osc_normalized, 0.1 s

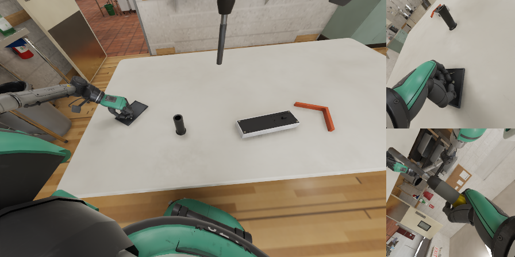R 447 124 512, 56 82 -8, -83 56 -7, 0, tips 35 61 104, 20 35 71, 6 35 71, -9 30 66, -22 29 64. L 419 512 0, 1 -3 -100, -40 91 -4, 1, tips 17 -35 106, 18 -59 108, 7 -43 74, -10 -40 66, -21 -39 60. Base. Head 20 46. Camera 145 28 488, 52 24 -82, 34 -94 -6

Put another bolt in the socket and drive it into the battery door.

[0.000, 0.000, 0.000, 0.000, 0.000, 0.000, 1.00, 0.000, 0.000, 0.000, 0.000, 0.000, 0.000, 0.000, 0.000, 0.000, 0.000, 0.000, 0.000, 0.000, 0.000, 0.000, 0.000, -0.001, -0.005, 0.000, 0.000, 0.000, 0.98, 0.000, 0.000, 0.000, 0.000, 0.000, 0.000, 0.000, 0.000, 0.000, 0.000, 0.000, 0.000, 0.000, 0.000, 0.000, 0.000, 0.000, 0.000, 0.000, 0.000]
